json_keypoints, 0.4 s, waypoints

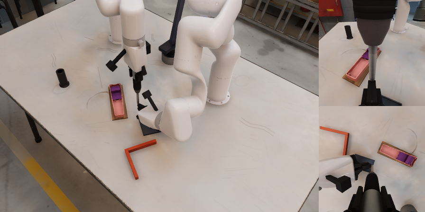R 399 159 268, 1 -1 -100, -22 -97 1, 31. L 404 186 93, -16 -90 -40, -98 18 0, 0. Camera 933 750 1001, -49 -43 -76, -67 74 1
{"right": {"points": [398.7, 160.1, 388.1, 405.1, 183.9, 268.0, 393.7, 134.6, 268.3]}, "left": {"points": [423.8, 294.4, 141.5, 394.3, 188.2, 93.0, 414.0, 184.7, 93.0]}}

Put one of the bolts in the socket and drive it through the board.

{"right": {"points": [398.8, 160.0, 389.1, 401.7, 169.0, 269.1, 397.2, 149.5, 269.2]}, "left": {"points": [423.8, 294.4, 141.6, 386.4, 189.7, 93.0, 421.9, 183.2, 93.0]}}
